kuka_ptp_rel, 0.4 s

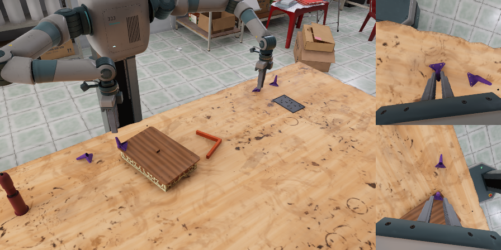R joints 91 51 -98 124 -94 84 15, 499 -242 927, 1 -2 -100, -85 53 -1, 30. L joints 43 85 -65 94 -95 68 -151, 440 650 796, 0 -1 -100, -36 93 -1, 14. Torso joints 708. Base. Camera 1458 -525 1684, -66 44 -62, 55 83 0

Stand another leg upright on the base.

R: PTP_REL {A1 -0.92, A2 3.88, A3 0.26, A4 1.82, A5 -1.07, A6 -2.15, A7 -2.42}
R: GRIP(35.2)
L: PTP_REL {A1 1.14, A2 1.18, A3 1.04, A4 1.45, A5 0.61, A6 2.13, A7 0.28}
L: GRIP(0.2)
